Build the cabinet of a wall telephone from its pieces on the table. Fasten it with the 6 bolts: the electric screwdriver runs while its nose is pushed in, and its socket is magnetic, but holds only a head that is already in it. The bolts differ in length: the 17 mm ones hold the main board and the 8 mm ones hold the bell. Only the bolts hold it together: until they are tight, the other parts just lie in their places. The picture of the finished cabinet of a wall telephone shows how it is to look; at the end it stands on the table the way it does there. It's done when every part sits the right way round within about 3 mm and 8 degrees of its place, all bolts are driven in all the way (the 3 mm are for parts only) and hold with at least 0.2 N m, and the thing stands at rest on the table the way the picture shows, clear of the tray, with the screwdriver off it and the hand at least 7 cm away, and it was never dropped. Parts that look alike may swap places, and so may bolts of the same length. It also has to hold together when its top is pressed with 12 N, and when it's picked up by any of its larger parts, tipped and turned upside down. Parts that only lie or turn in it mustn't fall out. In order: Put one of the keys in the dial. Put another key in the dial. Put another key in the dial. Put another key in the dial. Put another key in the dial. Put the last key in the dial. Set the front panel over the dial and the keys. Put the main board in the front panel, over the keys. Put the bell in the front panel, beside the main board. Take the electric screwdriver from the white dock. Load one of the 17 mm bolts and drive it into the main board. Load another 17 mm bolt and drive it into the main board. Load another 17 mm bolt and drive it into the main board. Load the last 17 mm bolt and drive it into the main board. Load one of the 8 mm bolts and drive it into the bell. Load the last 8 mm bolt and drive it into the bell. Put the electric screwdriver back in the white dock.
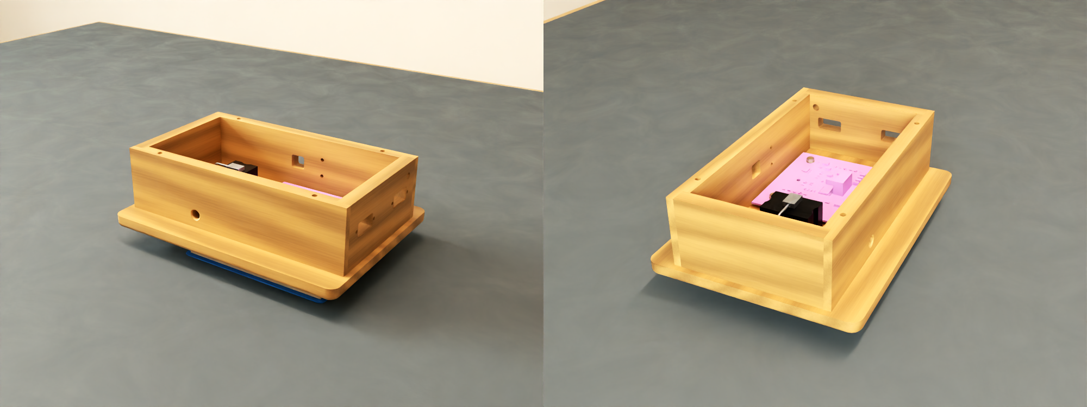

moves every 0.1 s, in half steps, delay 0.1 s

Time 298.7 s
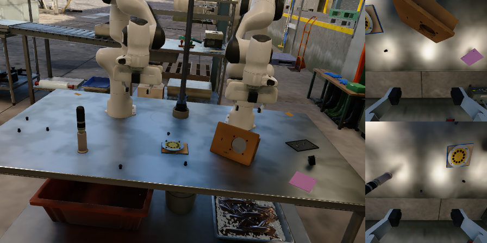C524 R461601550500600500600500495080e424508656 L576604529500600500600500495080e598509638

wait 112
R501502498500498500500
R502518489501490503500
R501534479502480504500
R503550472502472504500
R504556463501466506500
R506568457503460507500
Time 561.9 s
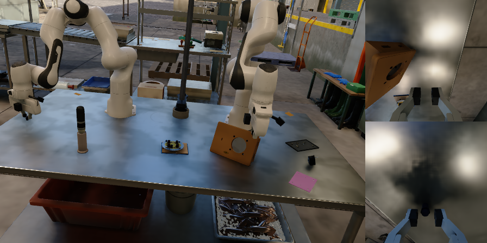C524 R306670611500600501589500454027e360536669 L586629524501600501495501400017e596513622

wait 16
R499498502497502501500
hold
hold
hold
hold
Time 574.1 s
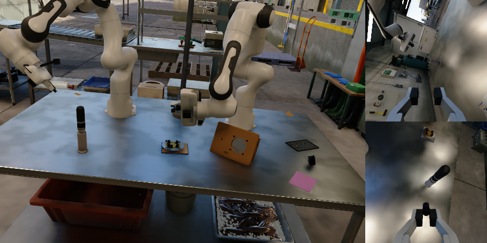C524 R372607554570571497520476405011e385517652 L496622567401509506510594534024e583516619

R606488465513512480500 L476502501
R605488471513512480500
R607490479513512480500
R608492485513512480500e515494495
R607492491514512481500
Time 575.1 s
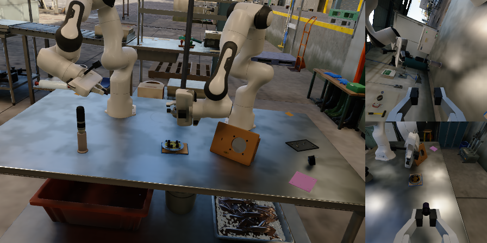C524 R430602546591542496495501400011e391514648 L492622567401509506510593534024e580517617

R605508525519508477500
R603514528522508476500
R598522532522508476500
R595528537521506473500e490512463
R591536542524504473500
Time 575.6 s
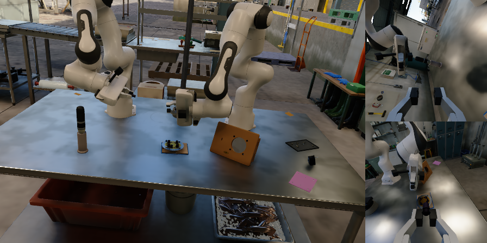C524 R457606554598522496491522403011e388516645 L492622567401509506510593534024e580517617

R585544545525504471500
R577548543524504473500
R564548537524502477500
R552546534520500482500 L500500500
R538542526517500484500
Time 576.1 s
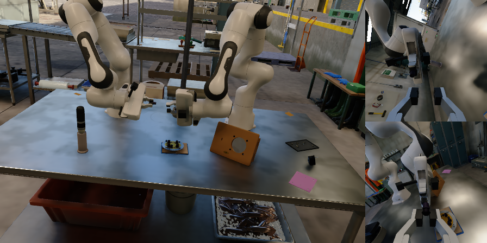C524 R478618564600498495497544410011e380526628 L492622567401509506510593534024e580517617

R526532518512500488500
R511516509
hold
hold
R500500500
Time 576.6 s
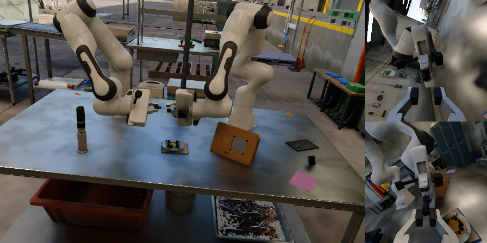C524 R483623567600492495500550413011e375535619 L492622567401509506510593534024e580517617

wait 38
L492500502499500502500
L483500504497498501500
L478502505497498501500
L477502502496498502500
L478504501496498500500
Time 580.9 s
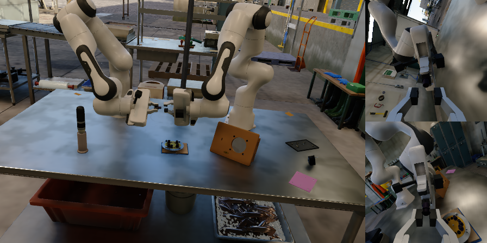C524 R483623567600492495500550413011e375535619 L489622568400508505509594532024e579518617

L478502501496498500500
L481500500
L487500499
hold
L497500501
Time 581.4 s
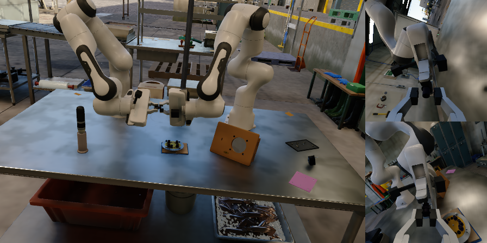C524 R483623567600492495500550413011e375535619 L484623568400508504508595530024e577519616

L499500502500498500476
L500500500
hold
hold
hold
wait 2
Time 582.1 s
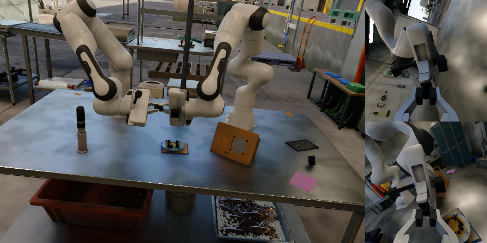C524 R483623567600492495500550413011e375535619 L484623568400508503508595530010e577519616

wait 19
R499500502500498500515
R499500502500498500514
hold
hold
hold
hold
hold
hold
hold
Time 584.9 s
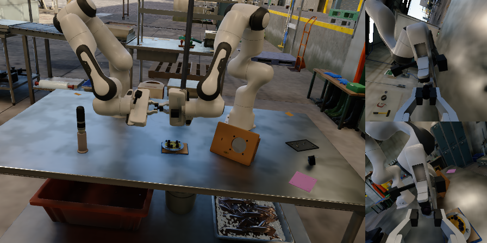C524 R482623568600492496500550413025e375535619 L484623568400508503508595530010e577519616

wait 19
R496500500 L504500500
R481500500 L513498501
R467502501 L521500501502500497500
R457504502 L525506501506500490500
R454504502 L528518501512498481500
R458504503e487498520 L528526501517496473500
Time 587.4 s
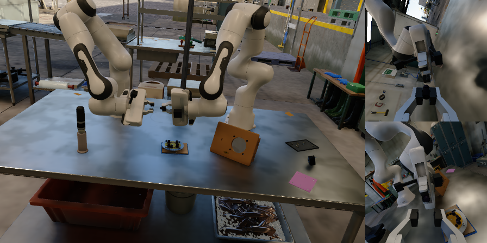C524 R476623568600492496500550413025e374533622 L488623568401511503511594532010e579517618

R472504504 L525534501521492461500
R487502502 L521544504529490450500
R497500501 L517550506530486443500
L516552505530482441500
L515552507527478441500
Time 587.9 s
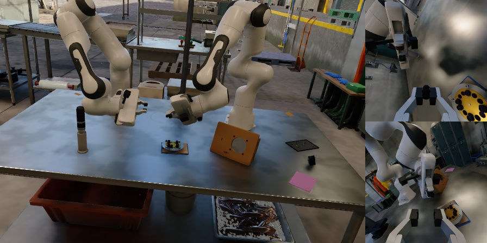C524 R470624568600492496500550413025e372533625 L495633569412547503541573554010e579515623

L516550505523476444500
L516546505518476448500
L514540504514478455500
L511534505511478460500
L508530502509478463500
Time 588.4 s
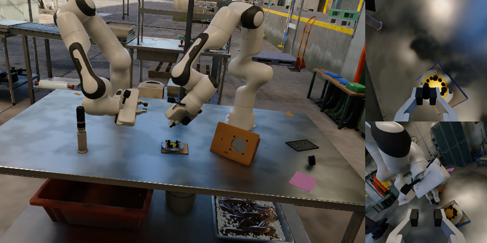C524 R470624568600492496500550413025e372533625 L499646570444583503554534577010e572518622

L505528503507480466500
L507530504504482467500
L510530504504480467500
L510532506504480467500
L510532506501480468500e456516525
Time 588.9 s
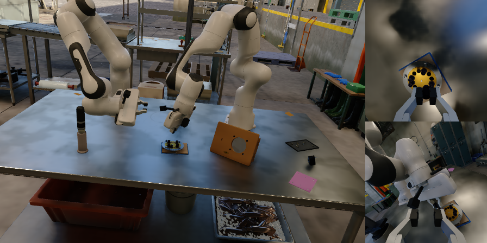C524 R470624568600492496500550413025e372533625 L502654571474597501545511589010e565521624

L509530505501484472500
L508526502499486478500
L506524501499490483500
L502516501499494490500
L501508498
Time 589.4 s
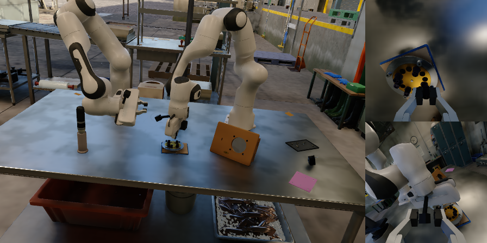C524 R470624568600492496500550413025e372533625 L504662572498600500532501595010e555525628

L501502498
hold
hold
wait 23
L498504499
L497508498498502499500
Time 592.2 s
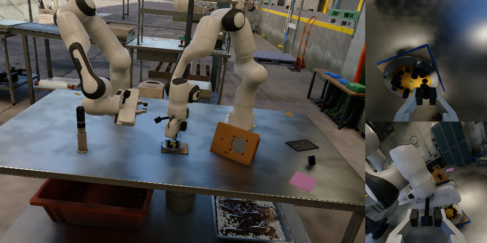C524 R470624568600492496500550413025e372533625 L504663572499600500531500595010e554526628

L497510498
L498508499500500500500
L500508500
L500508500
L500506500
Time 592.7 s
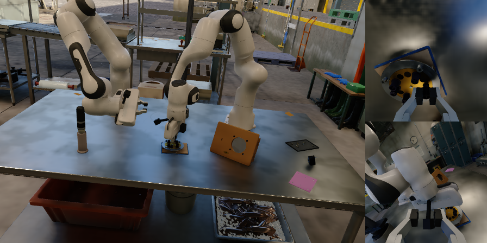C524 R470624568600492496500550413025e372533625 L504666572500600500532500595010e552527628

L501504498
L500504500500502500500
L500502500500504500500
L500502500500506500500
L500502500500506500500
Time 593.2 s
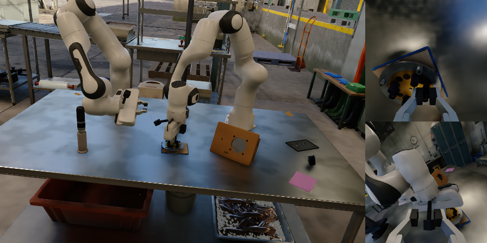C524 R470624568600492496500550413025e372533625 L504667571500600500534500594010e552528627

L500502500500504500500
L500502500500504500500
L500502500500504500500
L500502500500504500500
L500502500
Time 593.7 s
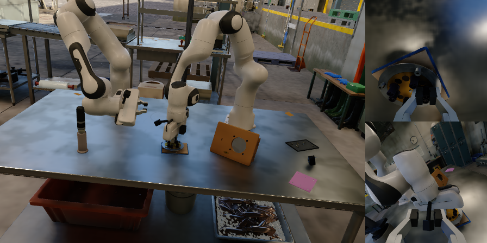C524 R470624568600492496500550413025e372533625 L504667571500600500538500593010e551528626

L500504500
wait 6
L498502499500500500514
L498502499500500500507
hold
hold
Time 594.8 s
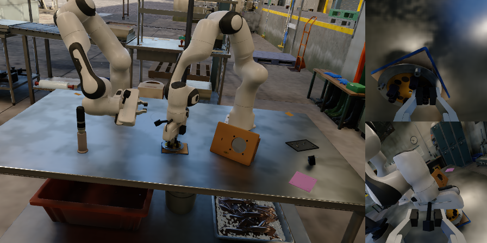C524 R470624568600492496500550413025e372533625 L504668571500600500538500592011e551529626

hold
hold
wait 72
L503494499
L503482499500502500500
L508474495504506498500
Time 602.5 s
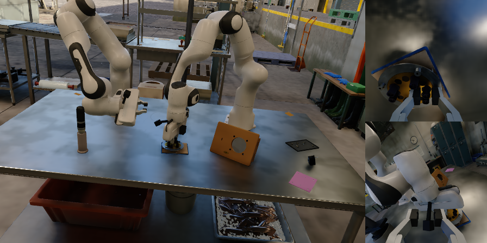C524 R470624568600492496500550413025e372533625 L504667571500600500539500592017e551529626

L514472490508512495500
L527472479513522494500
L536468473520530491500
L550472468528540489500
L559478461533548488500
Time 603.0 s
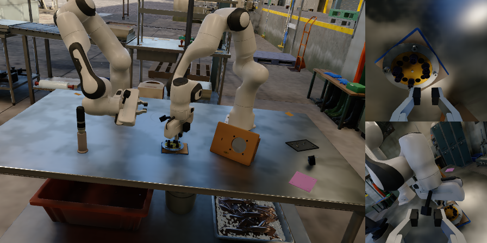C524 R470624568600492496500550413025e372533625 L510659567507599511556487582017e558525625

L568482458538552488500
L568482455542554493508
L569482453544552497500
L572482453546550498511
L572484453549548500500
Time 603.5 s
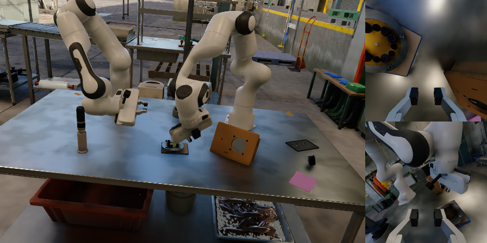C524 R470624568600492496500550413025e372533625 L529654555525589539585460535028e561527614

L572484453552546504500
L572484453552544506500e492554441
L572484453554542508500
L570486451558538510500
L566484449558534512500
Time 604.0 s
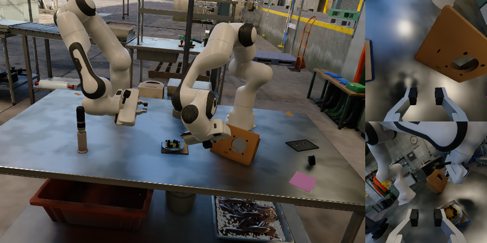C524 R470624568600492496500550413025e373533625 L548649542543566562590464476028e561539598

L561484455555530513500
L554486463551526513500
L546490467545520511500
L537494474537514509500
L525496482526508504500
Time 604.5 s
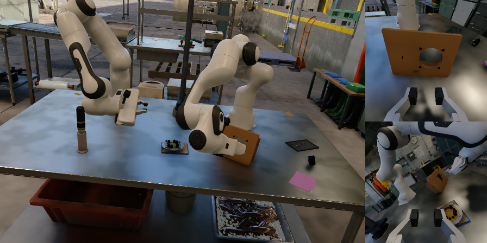C524 R470624568600492496500550413025e373533625 L563644531553540575583495445028e564557583

hold
hold
hold
hold
hold
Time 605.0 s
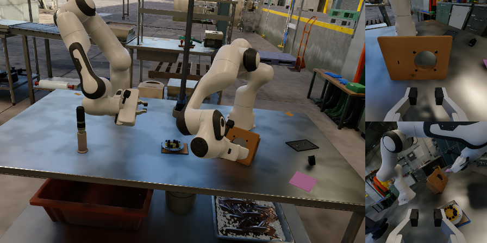C524 R470624568600492496500550413025e372533625 L565644529554534577582500443028e564563580

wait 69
L506504509
L518512525
L529520541
L533524553
L536526560499498502500
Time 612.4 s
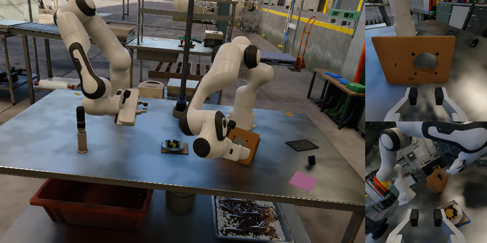C524 R470624568600492496500550413025e372533625 L568647534554534577582500443028e565559582

L538528561
L537526554
L529522544498498499500
L522514533
L516510524
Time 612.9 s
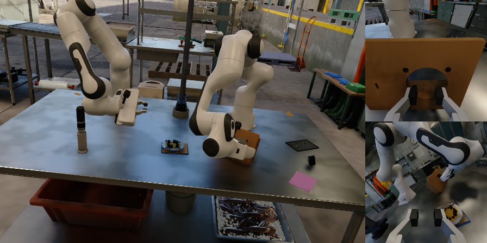C524 R470624568600492496500550413025e372533625 L578654549553534578583500444028e567549586

L509506515499500502500
hold
hold
hold
hold
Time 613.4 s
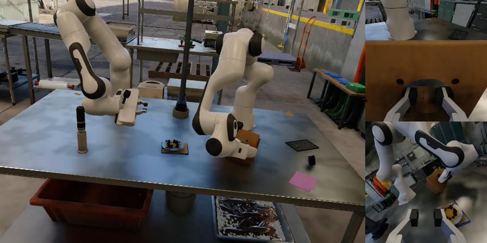C524 R470624568600492496500550413025e372533625 L580655553553535578583500444028e568547587

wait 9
L500500500500500500521
hold
hold
hold
hold
hold
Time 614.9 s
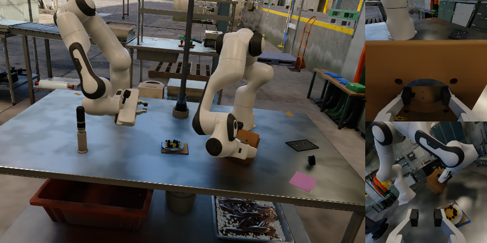C524 R470624568600492496500550413025e372533625 L580655553553535578583500444046e568547587

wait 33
R502488497491502499500 L500492500
R510470492478502501500 L501482498
R515454488466502502500 L499468497
R521446485456504503500 L498458499
R523442481447504505500 L496452500500498500500
R527440479439504504516 L496448500500494500500
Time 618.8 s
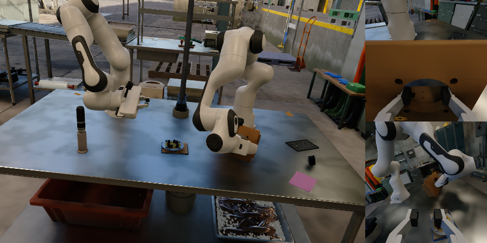C524 R473615566600492495498528404025e376528630 L580650553553535577583499444046e569544589

R526446476434504504500 L488448500499486502500
R528456477432504503524 L482452498497480501500
R531468477432504503500 L475458499496470500500
R531478477431506505500 L468464499496462500500
R531490477431506505500 L465468500496456500500
